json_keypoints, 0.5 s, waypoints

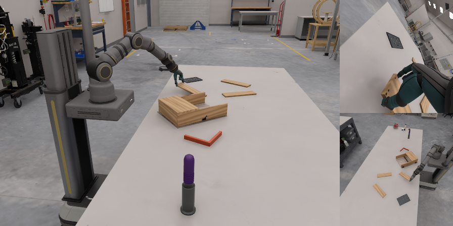R 403 510 55, 19 -11 -98, 50 87 0, 39, tips 13 5 105, 12 75 106, 5 38 53. Base. Camera 662 -1262 607, -17 90 -40, 98 18 -1
{"arm": {"points": [380.5, 522.6, 172.4, 388.7, 484.3, 55.2, 418.2, 535.4, 55.4], "thumb": [13.1, 4.8, 104.7], "index": [12.2, 74.5, 105.5], "middle": [5.3, 38.2, 52.9]}, "base": [0.0, 0.0, 0.000]}

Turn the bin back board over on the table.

{"arm": {"points": [369.5, 529.0, 272.3, 372.2, 502.8, 153.2, 394.0, 540.4, 153.4], "thumb": [13.0, 15.2, 104.4], "index": [13.6, 63.8, 105.9], "middle": [5.3, 37.7, 53.1]}}
